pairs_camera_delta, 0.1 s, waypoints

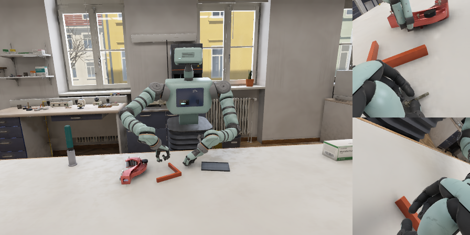R -68 235 1103, 2 98 22, 78 -15 60, 4, tips 15 27 90, 15 52 92, 5 36 62. L 66 264 1155, -24 82 52, 77 -17 62, 2, tips 14 -29 90, 15 -50 91, 6 -36 62. Base. Camera 515, -3 -97 -22

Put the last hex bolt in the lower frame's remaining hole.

R: position x=+1 y=+0 z=+0 rotation rx=+0.0 ry=-0.1 rz=+0.2 grip=-1 thumb thumb_x=+0 thumb_y=+0 thumb_z=+0 index index_x=+0 index_y=+0 index_z=+0 middle middle_x=+0 middle_y=+0 middle_z=+0 | L: position x=+1 y=+5 z=+0 rotation rx=-0.2 ry=-0.6 rz=+0.2 grip=-2 thumb thumb_x=+0 thumb_y=-4 thumb_z=-1 index index_x=+0 index_y=+3 index_z=-2 middle middle_x=+0 middle_y=+0 middle_z=-1 | base forward=+0 left=-1 turn_left=+0.0
